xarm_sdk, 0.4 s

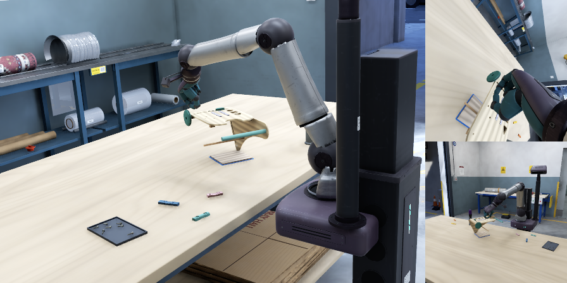R 628 -120 203, -15 -35 -93, 93 -37 -1, 0, tips 18 40 106, 19 52 108, 6 45 63, -10 43 56, -22 42 51. Base. Camera -560 1277 622, 60 -75 -28, -79 -61 -6
arm.set_servo_cartesian([627.8, -120.5, 202.8, -179.6, 22.1, 68.3])
arm.set_gripper_position(0)
arm.move_thumb(17.5, 40.0, 106.3)
arm.move_index(19.0, 51.9, 108.2)
arm.move_middle(6.2, 45.0, 63.0)
arm.move_ring(-10.0, 43.2, 55.9)
arm.move_little(-22.2, 42.1, 51.1)
base.move(0.0, 0.0, 0.0)

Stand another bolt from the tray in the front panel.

arm.set_servo_cartesian([658.6, -206.4, 188.0, -179.9, 29.0, 59.0])
arm.move_thumb(19.8, 55.3, 96.8)
arm.move_index(22.6, 36.4, 96.1)
arm.move_middle(6.1, 45.2, 63.9)
arm.move_ring(-10.1, 43.2, 55.7)
arm.move_little(-21.9, 42.1, 51.2)
base.move(-0.1, -0.2, 0.0)
